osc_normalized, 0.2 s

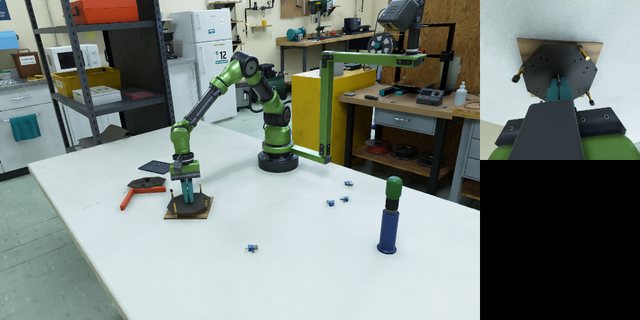R 464 43 40, 7 13 -99, -86 50 0, 6. Camera 946 965 590, -56 -73 -38, -77 63 -6

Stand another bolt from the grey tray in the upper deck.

[-0.013, -0.009, 0.035, 0.282, -0.160, 0.005, 0.92]
